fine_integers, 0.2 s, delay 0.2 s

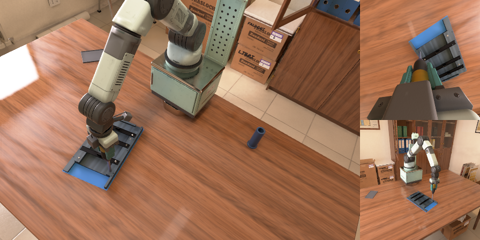R 500 8 935, 0 0 -100, -13 -99 0, 37. Camera 781 397 1703, -56 -28 -78, -57 81 12
50023,756,93460,31333,-2014,-58,3685

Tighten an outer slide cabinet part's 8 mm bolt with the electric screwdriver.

49988,767,93129,31352,-2022,-4,0
